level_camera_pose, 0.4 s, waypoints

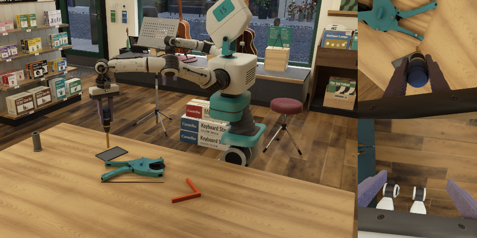R -50 615 2194, 0 100 0, 48 0 88, 128. L -337 623 1522, 1 100 0, -85 1 -53, 35. Base. Camera 868, 0 37 93, 100 -1 0
R487654799500600500548500588128 L416656631501600500415501447035 B500500500

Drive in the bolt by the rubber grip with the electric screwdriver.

L419664626501600500416501446025
